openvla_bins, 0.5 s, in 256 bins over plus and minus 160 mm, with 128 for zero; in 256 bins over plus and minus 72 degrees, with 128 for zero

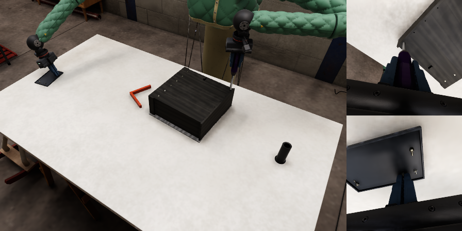R -720 -258 1629, 32 75 58, 38 -66 65, 2. L 288 -239 1226, 0 70 71, -99 -8 9, 27. Base. Camera 1758, 0 -70 -71

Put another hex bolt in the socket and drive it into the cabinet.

128 128 128 128 128 128 0 128 130 130 128 128 128 41 128 128 128
